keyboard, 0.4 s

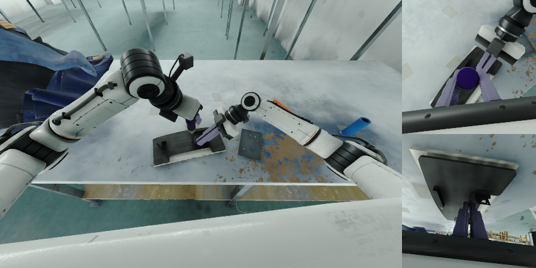R -3 492 319, -69 71 -16, 23 0 -97, 6. L -29 347 321, 25 87 43, 86 0 -52, 37. Base. Head -6 54. Camera 527, 0 81 59, 100 0 0

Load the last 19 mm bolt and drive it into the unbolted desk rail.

R> x6 L> x36
